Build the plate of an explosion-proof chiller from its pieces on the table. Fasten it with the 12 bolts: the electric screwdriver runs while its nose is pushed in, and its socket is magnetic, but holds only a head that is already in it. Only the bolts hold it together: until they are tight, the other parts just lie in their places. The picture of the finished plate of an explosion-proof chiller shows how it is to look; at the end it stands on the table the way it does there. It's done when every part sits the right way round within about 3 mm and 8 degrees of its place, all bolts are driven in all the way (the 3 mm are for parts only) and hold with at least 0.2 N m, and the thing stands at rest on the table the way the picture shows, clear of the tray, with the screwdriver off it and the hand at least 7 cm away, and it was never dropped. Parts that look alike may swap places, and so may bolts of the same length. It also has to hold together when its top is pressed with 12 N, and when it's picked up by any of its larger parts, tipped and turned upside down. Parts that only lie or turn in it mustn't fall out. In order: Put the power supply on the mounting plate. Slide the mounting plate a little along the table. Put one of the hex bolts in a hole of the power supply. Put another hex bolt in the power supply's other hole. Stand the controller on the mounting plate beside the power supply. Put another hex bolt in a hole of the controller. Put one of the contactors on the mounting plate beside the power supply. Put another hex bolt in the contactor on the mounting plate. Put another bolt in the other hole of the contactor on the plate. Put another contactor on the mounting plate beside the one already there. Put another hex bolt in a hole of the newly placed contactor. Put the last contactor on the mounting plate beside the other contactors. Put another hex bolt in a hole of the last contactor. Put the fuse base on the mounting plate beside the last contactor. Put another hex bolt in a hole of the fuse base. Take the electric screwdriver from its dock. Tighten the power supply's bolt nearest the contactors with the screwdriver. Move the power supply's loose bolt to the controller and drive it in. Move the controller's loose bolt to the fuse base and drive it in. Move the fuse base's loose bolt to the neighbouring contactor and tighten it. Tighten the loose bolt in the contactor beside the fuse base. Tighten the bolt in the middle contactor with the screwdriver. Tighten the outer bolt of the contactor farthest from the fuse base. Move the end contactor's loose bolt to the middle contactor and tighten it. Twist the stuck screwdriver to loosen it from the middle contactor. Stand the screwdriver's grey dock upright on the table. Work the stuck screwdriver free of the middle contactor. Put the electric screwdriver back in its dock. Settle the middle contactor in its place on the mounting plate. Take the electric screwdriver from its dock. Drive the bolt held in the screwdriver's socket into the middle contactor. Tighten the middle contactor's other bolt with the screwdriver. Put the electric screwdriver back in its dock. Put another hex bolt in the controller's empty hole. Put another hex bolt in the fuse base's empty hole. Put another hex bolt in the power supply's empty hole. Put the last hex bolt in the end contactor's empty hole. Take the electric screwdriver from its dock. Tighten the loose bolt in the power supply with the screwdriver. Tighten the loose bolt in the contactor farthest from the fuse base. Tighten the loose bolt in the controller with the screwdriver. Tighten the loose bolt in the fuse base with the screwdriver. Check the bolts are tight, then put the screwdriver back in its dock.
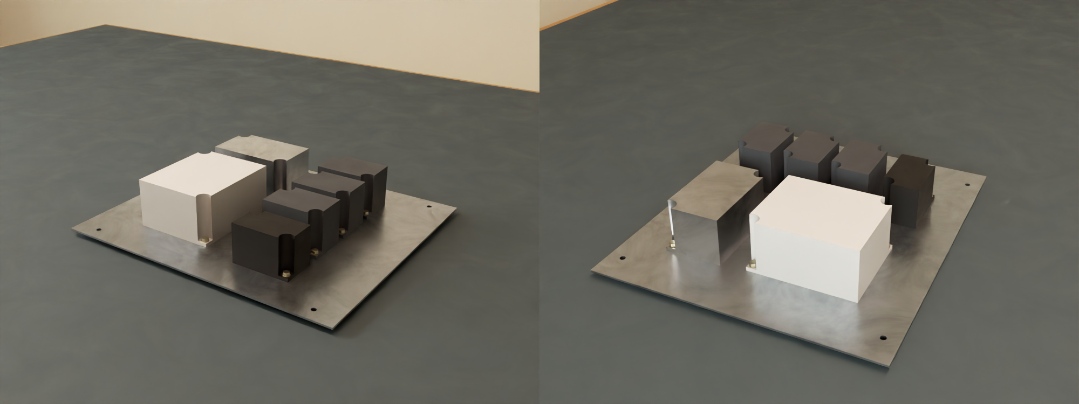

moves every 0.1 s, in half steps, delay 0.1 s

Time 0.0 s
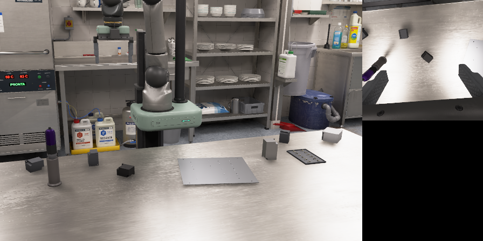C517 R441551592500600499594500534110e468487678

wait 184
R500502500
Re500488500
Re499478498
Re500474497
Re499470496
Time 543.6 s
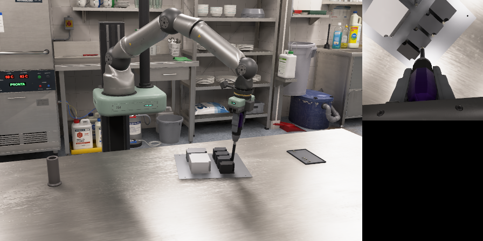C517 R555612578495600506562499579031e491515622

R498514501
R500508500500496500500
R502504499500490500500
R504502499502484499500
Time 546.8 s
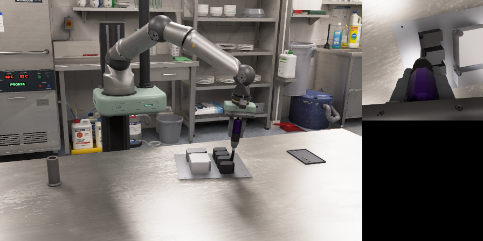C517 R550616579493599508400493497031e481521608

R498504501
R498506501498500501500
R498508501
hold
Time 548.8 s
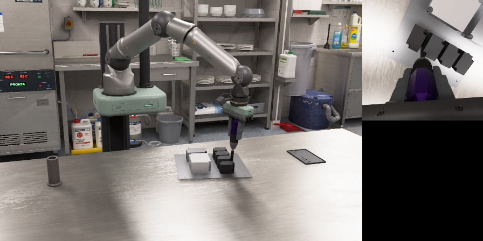C517 R551617580496600507438492578031e485517613

R498508501495540504500
R497508500498540504500
R499510498498540504500
R497510500497538503500
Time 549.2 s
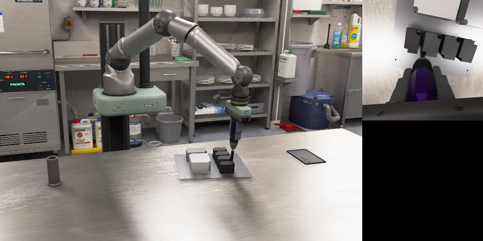C517 R552617580497600507465492593031e486516615

R498508501497538503500
R497508500498540504500
R498510501498540504500
R498508501498540504500
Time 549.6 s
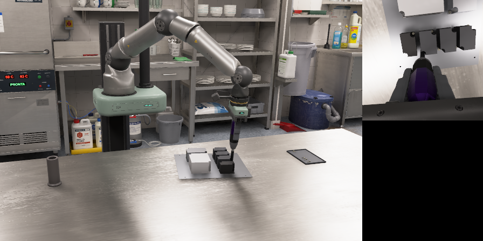C517 R553618580497600506494494600031e488516617

R498508501498540504500
R498508501498540504500
R498510501498540504500
R498510501498540504500
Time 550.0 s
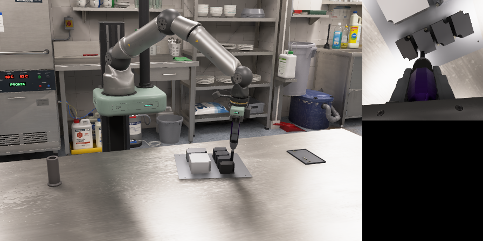C517 R553618580497600505525496597031e489515619

R498510501498540504500
R497508503497538503500
R498508501497536503500
R498508501498528504500
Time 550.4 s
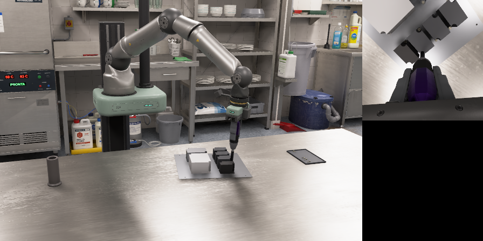C517 R554618579498600504551498586031e491515621

R497510500500522503500
R497510500
hold
hold
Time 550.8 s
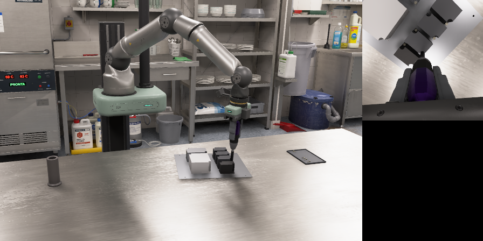C517 R554618579497600504562498579031e492515622

hold
hold
hold
hold
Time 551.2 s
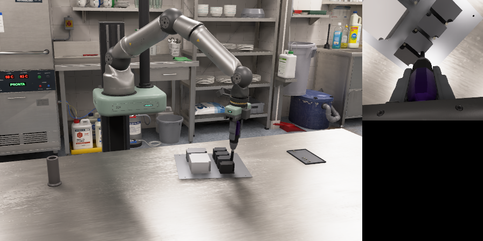C517 R554618579497600504562498579031e492515622

hold
hold
hold
hold
hold
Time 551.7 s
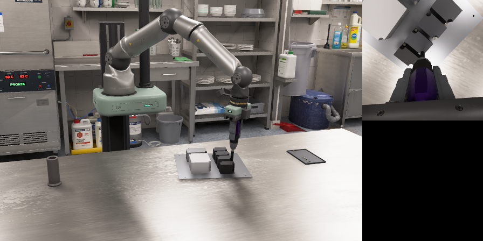C517 R554618579497600504562498579031e492515622

hold
R498506501
R498500501
R499484498
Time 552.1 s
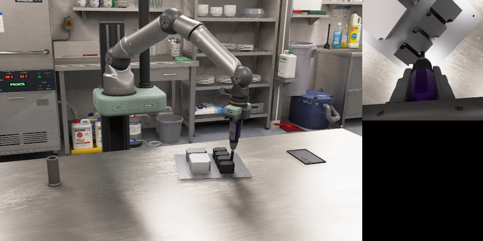C517 R554618579497600504562498579031e492515622

R500464497
R506444498
R511438504500500503500
R511450517
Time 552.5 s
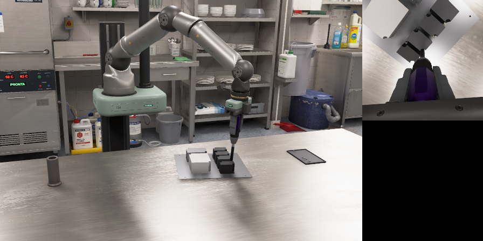C517 R555609578497600504562499579031e491511624

R515464530501500502500
R514480532503500503500
R513492531
R508496519
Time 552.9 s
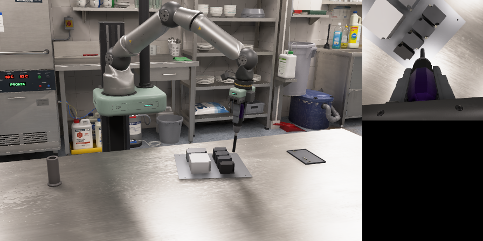C517 R558603584494600505562500579031e492508628

hold
hold
R500500500
hold
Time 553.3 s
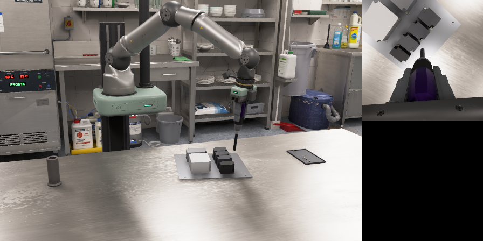C517 R558603586494600505562499579031e492508628

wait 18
R497498503
R490502506
R485510510
R481524511
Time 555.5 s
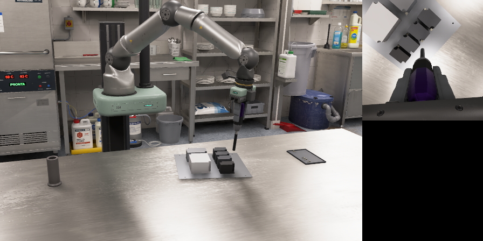C517 R557603587494600505562499579031e491507628

R485536510
R490542506
R494540505
R497532503
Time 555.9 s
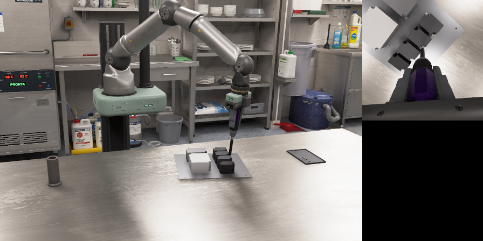C517 R554611589494600505562499579031e491507628

R500518500
R500510500500498500500
R500504500503494500500
R500502500503488500500
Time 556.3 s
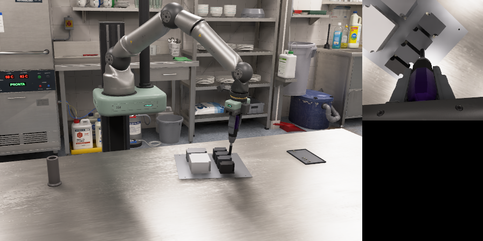C517 R554616589494600505561499579031e492510627

R502502499502480499500
R503502500502470499500
R504502499503456497500
R503502497506436495500
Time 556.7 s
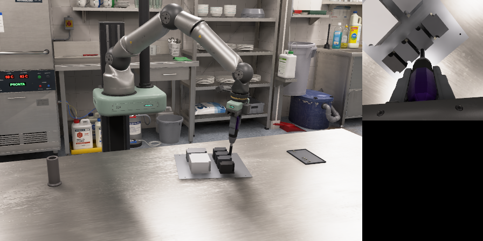C517 R554616589494600506548497588031e492511626

R502502499506420492500
R499500498506410492500
R502500499506406492500
R502500499508404491500
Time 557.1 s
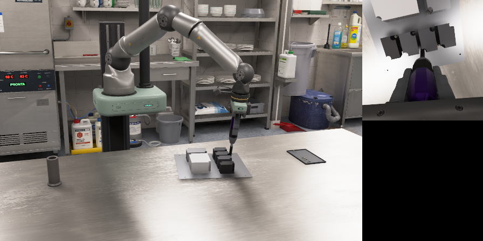C517 R553616590494600508491492599031e489512621

R500500497506406492500
R499500498506412492500
R500500500506418492500
R498500501505422493500
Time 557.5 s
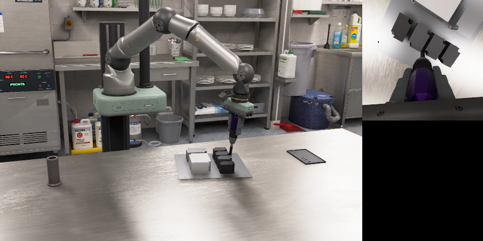C517 R552616590493599509428488568031e485514616

R498500501505426493500
R497500503505432493500
R497500503505442496500
R497500503503460497500
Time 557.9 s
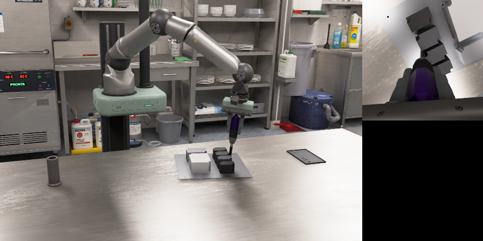C517 R550616589492599509402491517031e482515612

R498500501502478499500
hold
R500498500500498500500
hold
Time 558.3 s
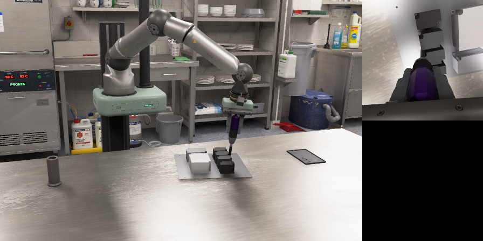C517 R550616589492599509400492497031e481516611

hold
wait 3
R498500501
R497500503499500498500
R495500504497500497500
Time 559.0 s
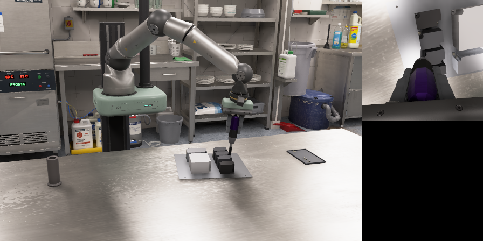C517 R550616590492599509400492497031e481516611

hold
R497502503
R498504501500500500500
hold
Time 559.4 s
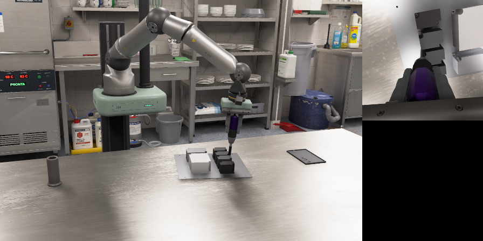C517 R549616590494600507400494497031e480514611

R498506501
hold
R498506501498506501500
R498508501498514501500
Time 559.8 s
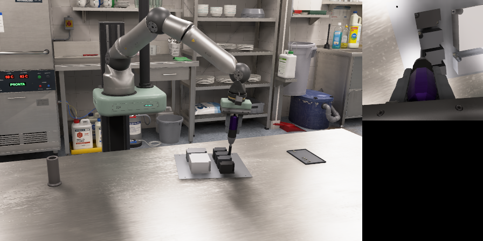C517 R549616590494600507400494497031e480514612

R498508501500524503500
R498508501500532503500
R498508501498536504500
R498506501497540503500
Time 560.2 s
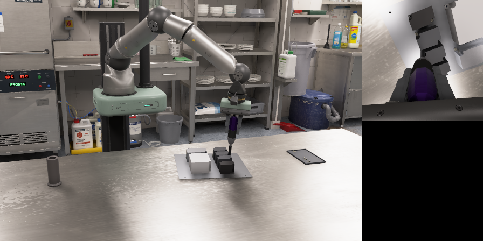C517 R549617591494600507402493517031e481513613

R498508501497540503500
R500508500498540504500
R500508500498540504500
R498508501497540503500
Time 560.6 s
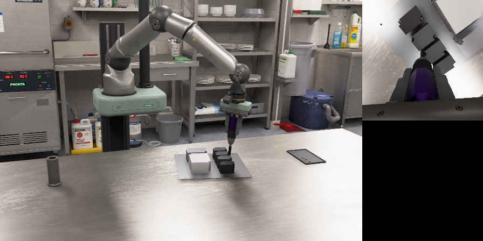C517 R550617591495600508412492546031e482512615

R497508500497540503500
R497508500498540504500
R498508501498540504500
R498508501497540503500
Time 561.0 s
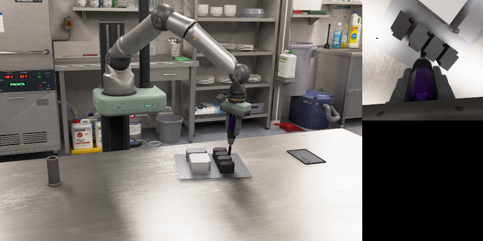C517 R550617591496600507430492571031e484511617

R498508501497540503500
R500508500498538504500
R500508500498538504500
R500508500498540504500
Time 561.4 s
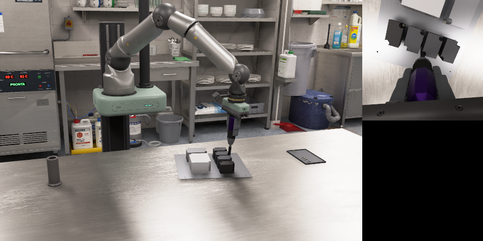C517 R551617591496600507454492588031e485510619

R498508501497540503500
R497508500497540503500
R497508500497540503500
R498508501498540504500
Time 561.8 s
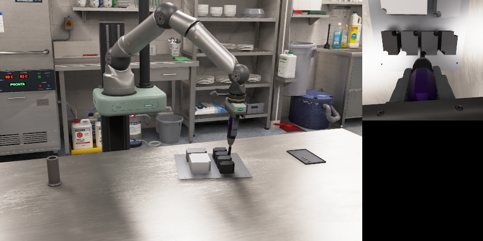C517 R552618591497600506483493598031e487510621

R498508501498540504500
R498510501498540504500
R498510501498540504500
R498508501498540504500
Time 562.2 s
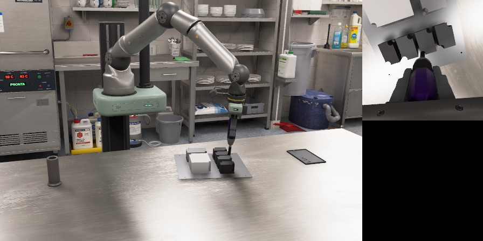C517 R552618591497600506513495599031e489509623

R497508503498540504500
R497508503497540503500
R498508501498538504500
R498508501498538504500
